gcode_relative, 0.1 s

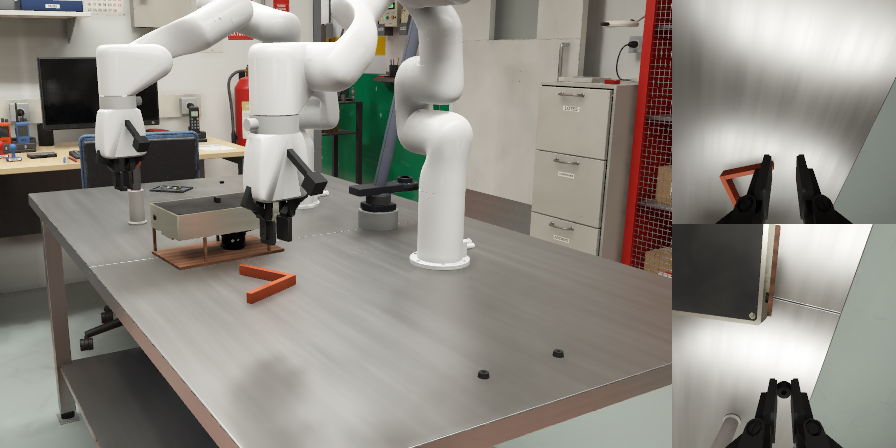R 607 -92 164, 0 1 -100, 97 22 1, 13. L 509 483 164, 0 0 -100, 97 23 0, 25. Camera 983 1499 439, -48 -84 -23, -87 50 0

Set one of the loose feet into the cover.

T1 G91 G1 X-11.9 Y15.2 Z-2.3 A-0.1 B0.2 C0.7 S7.8
T2 G91 G1 X-6.2 Y22.4 Z-2.4
